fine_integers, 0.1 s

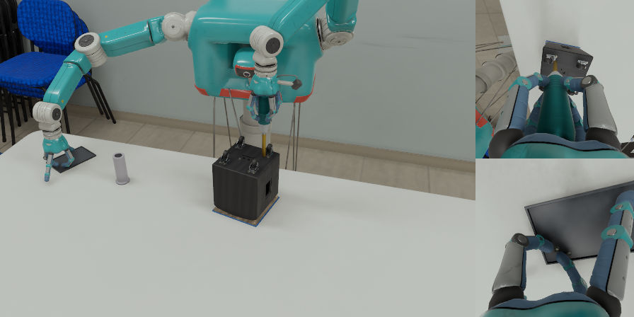R 370 -635 766, 0 -1 -100, -5 100 -1, 11, tips 0 -12 111, 96 0 109, 0 12 111, -96 0 108. L 424 95 1069, 1 0 -100, 79 61 0, 26, tips 0 20 122, 20 0 122, 0 -20 122, -21 0 122. Base. Camera 1589 264 1693, -82 -17 -55, -20 98 -1
36973,-63534,76607,-745,31364,-130,1063,0,-1234,11133,9614,0,10868,0,1168,11106,-9608,0,10839,42367,9530,106898,13818,28160,28,2604,0,1973,12175,1961,0,12189,0,-1970,12216,-2095,0,12175,0,0,0

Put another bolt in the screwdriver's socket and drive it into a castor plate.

37020,-63533,76029,-729,31358,-137,1099,0,-1188,11161,9623,0,10868,0,1195,11124,-9601,0,10845,42351,9623,106435,13830,28204,23,1134,0,-1025,10080,-2139,300,8689,100,2030,8916,2003,300,8778,-17,-5,-5
